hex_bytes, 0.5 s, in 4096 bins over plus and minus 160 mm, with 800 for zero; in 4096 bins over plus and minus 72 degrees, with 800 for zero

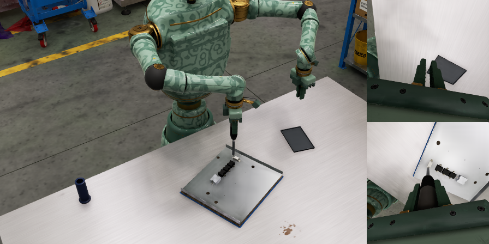R 138 1196 1379, 1 100 1, 0 1 -100, 29. L 454 1238 1631, 1 100 -1, 49 -1 -87, 10. Base. Camera 1380, -4 64 77, 100 5 0

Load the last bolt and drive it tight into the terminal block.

806803836800800800FF3800800800800800800E88800800800
